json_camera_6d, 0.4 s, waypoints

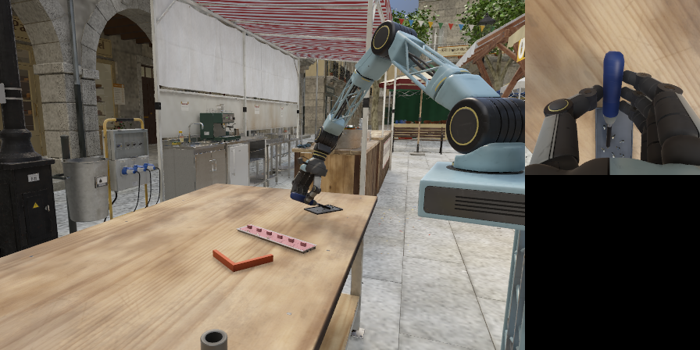R 179 97 1510, -35 94 -3, -47 -15 87, 25, tips 0 -26 175, 30 23 178, 0 22 178, -30 22 178. Base. Camera 1177, 0 -99 -16
{"arm": {"position": [0.179, 0.097, 1.510], "rotation": [-0.810, -0.319, -0.492, -0.469, -0.152, 0.870], "gripper": 0.025, "thumb": [0.000, -0.026, 0.175], "index": [0.030, 0.023, 0.178], "middle": [0.000, 0.022, 0.178], "ring": [-0.030, 0.022, 0.178]}, "base": [0.000, 0.000, 0.000]}

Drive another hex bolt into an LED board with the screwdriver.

{"arm": {"position": [0.193, 0.094, 1.517], "rotation": [-0.809, -0.321, -0.492, -0.469, -0.153, 0.870], "gripper": 0.010, "thumb": [0.000, -0.001, 0.164], "index": [0.030, 0.009, 0.174], "middle": [0.000, 0.009, 0.174], "ring": [-0.030, 0.007, 0.172]}, "base": [0.000, 0.000, 0.000]}
